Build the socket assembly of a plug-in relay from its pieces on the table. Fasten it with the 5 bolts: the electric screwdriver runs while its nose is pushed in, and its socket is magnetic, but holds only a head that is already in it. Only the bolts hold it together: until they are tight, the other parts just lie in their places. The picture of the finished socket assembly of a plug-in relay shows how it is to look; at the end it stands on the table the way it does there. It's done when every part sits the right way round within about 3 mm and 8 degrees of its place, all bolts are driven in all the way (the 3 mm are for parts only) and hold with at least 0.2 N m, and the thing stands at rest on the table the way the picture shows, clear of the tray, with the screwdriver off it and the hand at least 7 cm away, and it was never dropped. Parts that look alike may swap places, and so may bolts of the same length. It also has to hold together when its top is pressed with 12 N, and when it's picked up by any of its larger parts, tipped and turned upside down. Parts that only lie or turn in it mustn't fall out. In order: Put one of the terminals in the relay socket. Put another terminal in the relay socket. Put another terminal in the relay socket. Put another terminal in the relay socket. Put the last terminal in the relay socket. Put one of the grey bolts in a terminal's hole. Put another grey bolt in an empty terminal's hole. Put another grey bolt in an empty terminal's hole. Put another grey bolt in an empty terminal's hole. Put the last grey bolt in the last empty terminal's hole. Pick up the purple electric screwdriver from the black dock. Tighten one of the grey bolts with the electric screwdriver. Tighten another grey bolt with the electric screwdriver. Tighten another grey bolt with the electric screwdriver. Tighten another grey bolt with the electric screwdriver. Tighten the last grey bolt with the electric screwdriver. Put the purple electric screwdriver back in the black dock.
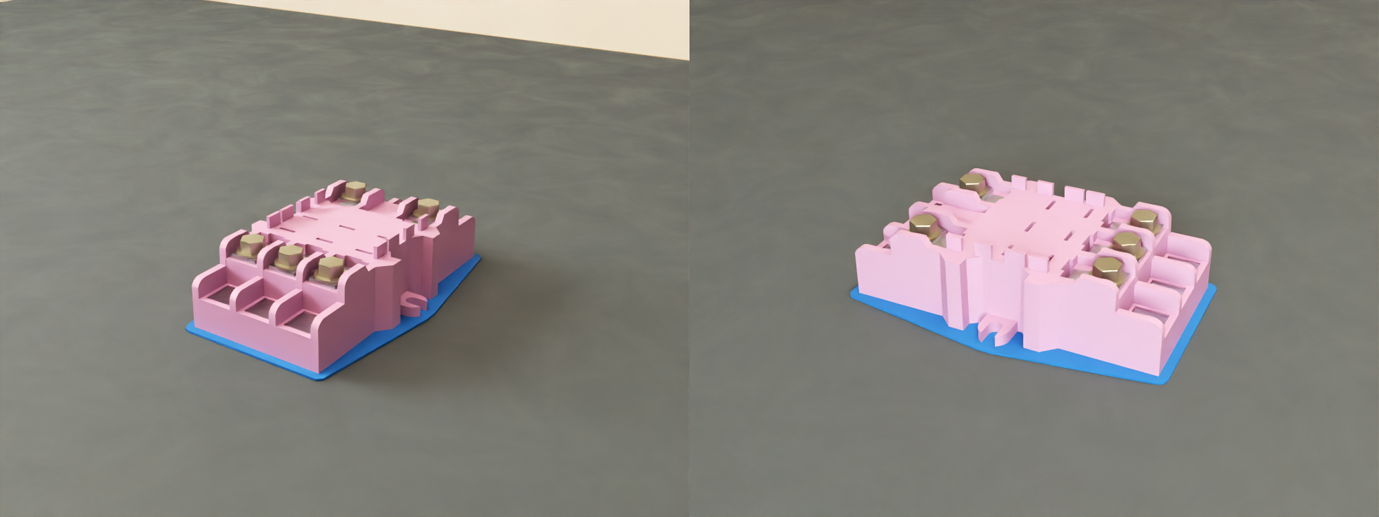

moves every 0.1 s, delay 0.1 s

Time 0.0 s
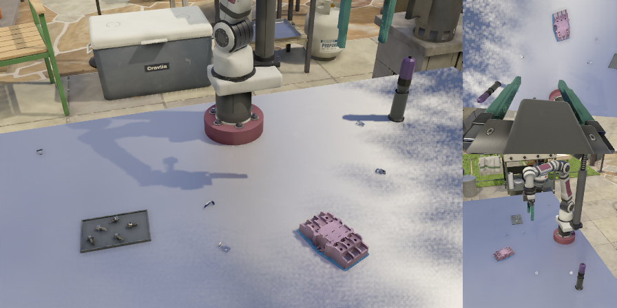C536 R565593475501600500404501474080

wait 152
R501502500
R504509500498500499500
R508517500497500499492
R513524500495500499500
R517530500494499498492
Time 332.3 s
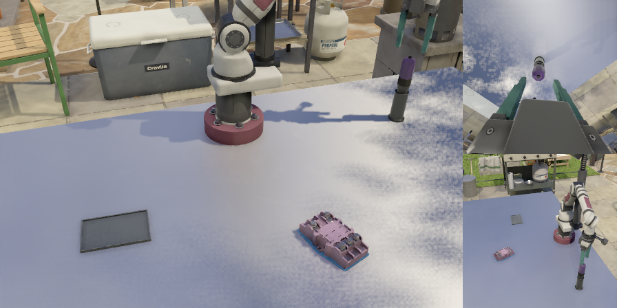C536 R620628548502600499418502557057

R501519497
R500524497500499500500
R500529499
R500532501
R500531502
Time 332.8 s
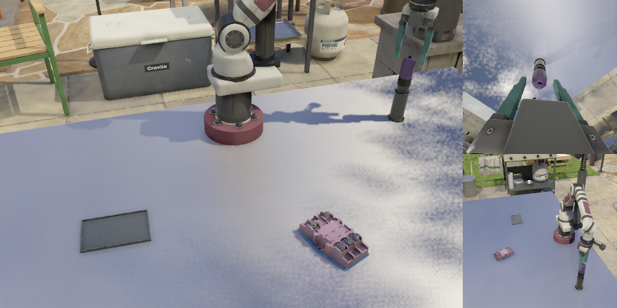C536 R620638547502600499417502555057

R500525501
R500521500
R500518499
R500516499
R500513500
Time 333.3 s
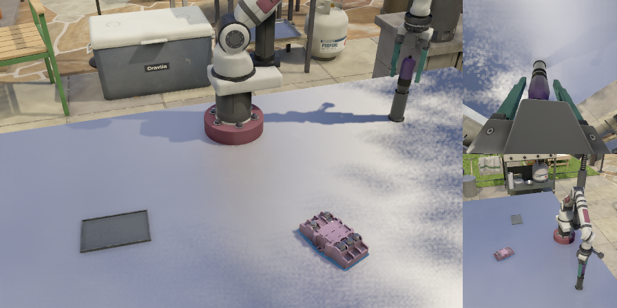C536 R620651547502600499417502555057

R500508500
R500503500
hold
R500500500500500500460
R500500500500500500460
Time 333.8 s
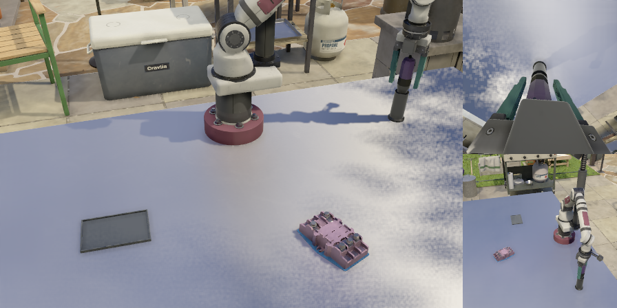C536 R620655547502600499417502555057

R500500500500500500460
hold
R500499500500500500460
R499500500500500500490
R499500500500500501490
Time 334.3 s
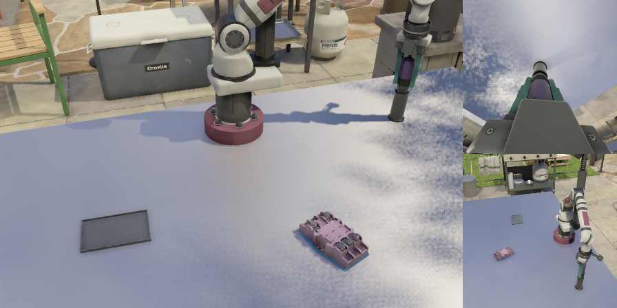C536 R620655547502600499417503555034

R499500500500500501490
hold
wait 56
R499498500
R499496500
R500489500
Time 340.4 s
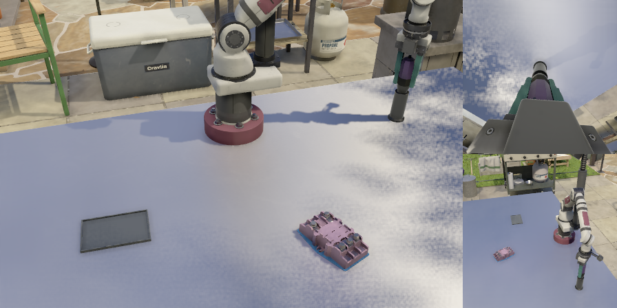C536 R620655547502600499417502555034

R500483500
R500476500
R500472500
R500470500
R500471500
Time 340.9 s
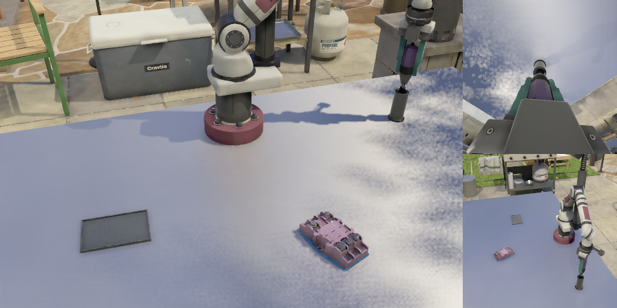C536 R620644547502600499417502555034

R501472500
R501476500
R500478499
R499478497
R496481492
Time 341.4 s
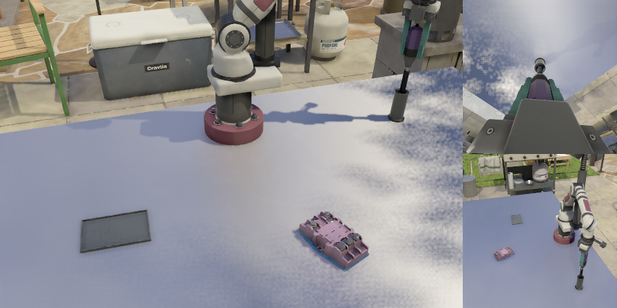C536 R620630547502600499417502555034

R493486485
R491490479
R489493475500501500500
R486496471
R484497468
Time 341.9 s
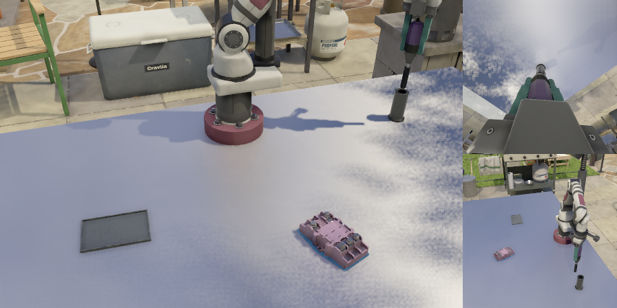C536 R616626537502600499417502556034

R482498465
R481499462500501501500
R480500458
R480501454
R478501450499501501500
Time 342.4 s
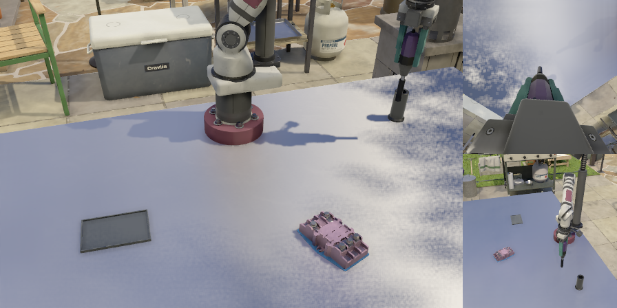C536 R606626516502600500418502557034

R475500447
R473501445499501500500
R472502445499501500500
R473504443499502501500
R474507441
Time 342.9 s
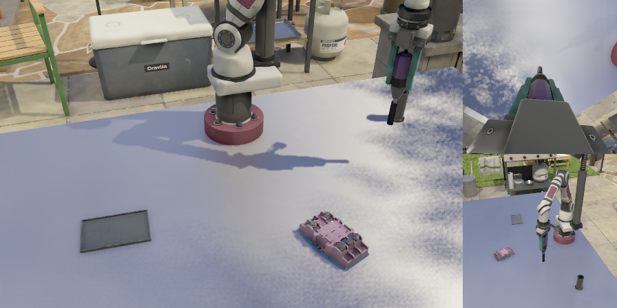C536 R594627491502600500419502558034

R475509441499501501500
R475509443
R476509446499501500500
R476511447
R477511447499501501500
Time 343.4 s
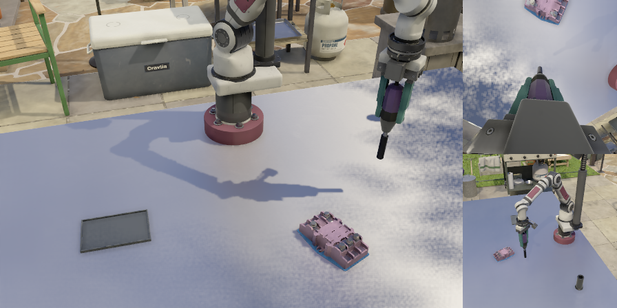C536 R582632462502600500420501560034

R479510448
R480509452499501500500
R481510456499501500500
R482509460499501500500
R482509462
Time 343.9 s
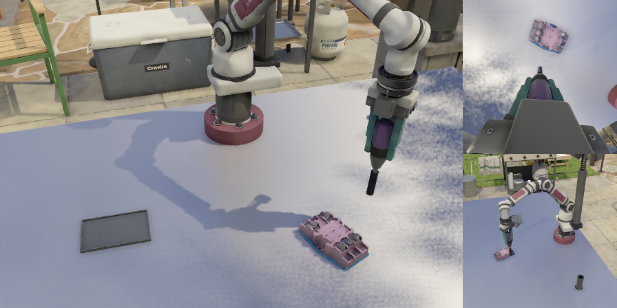C536 R572637438501600501421500561034

R483508466499501500500
R485507470
R488506474
R490506478
R492507484
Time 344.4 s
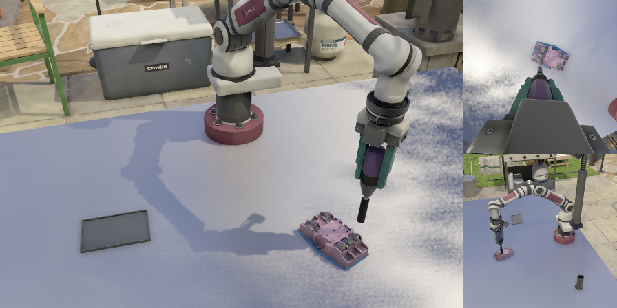C536 R564641423501600500422501562034

R495508490
R498507495
R500504498
R500502499
hold
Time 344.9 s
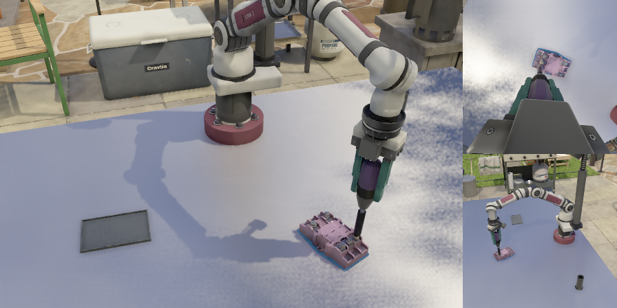C536 R562644419501600500422501562034

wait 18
R500499501
R499500501
hold
hold
hold
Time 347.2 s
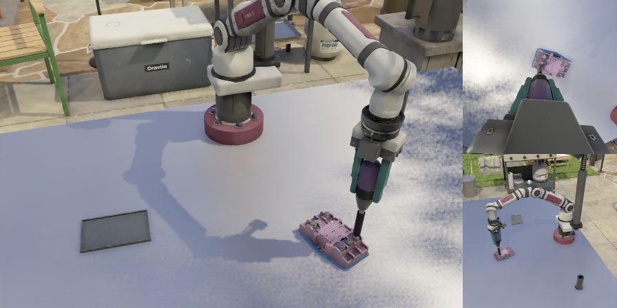C536 R562645419501600500422501562034

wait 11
R500500500
R500501500
R500502501
R500502501
R500502500
R500502500
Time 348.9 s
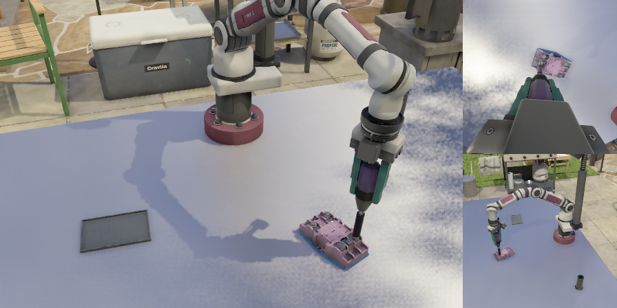C536 R562646419501600500422501562034

R500502500
R500501500
R500501500
hold
hold
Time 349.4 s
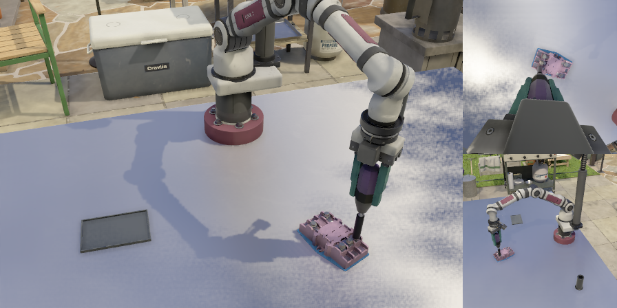C536 R562647419501600500422501562034

hold
R500501500
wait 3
R500502500
hold
R500503500
hold
hold
R500503500
hold
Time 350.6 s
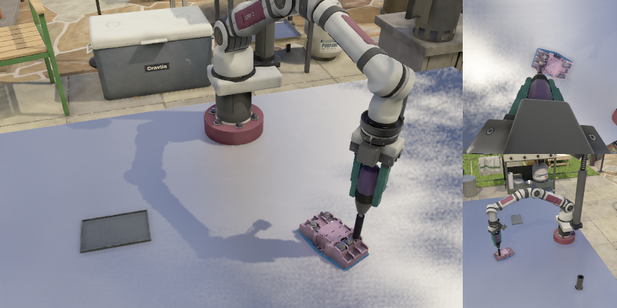C536 R562648419501600500422501562034

hold
R500503500
R500504500
hold
hold
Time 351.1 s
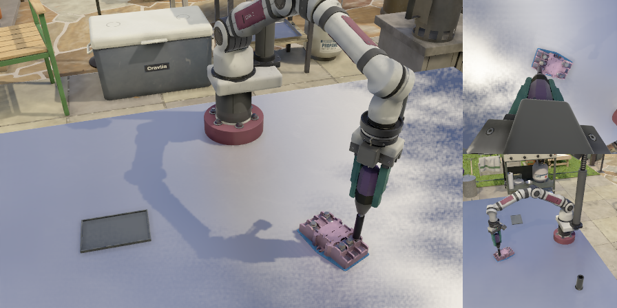C536 R562648419501600500422501562034

R500504500
hold
hold
R500504500
hold
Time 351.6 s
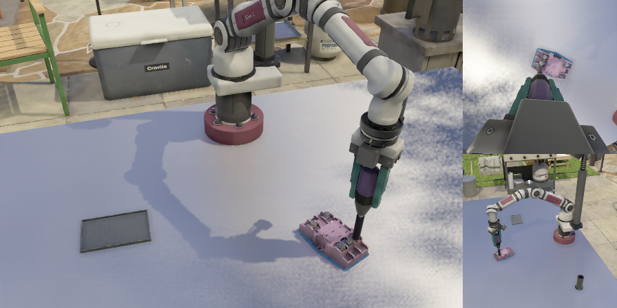C536 R562648419501600500422501562034

R500504500
R500504500
hold
R500504500
R500504500
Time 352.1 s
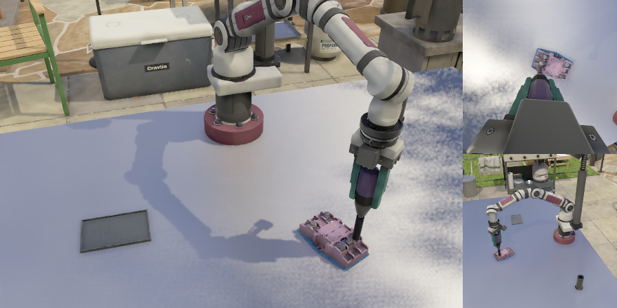C536 R562649419501600500422501562034

R500505500
hold
hold
hold
hold
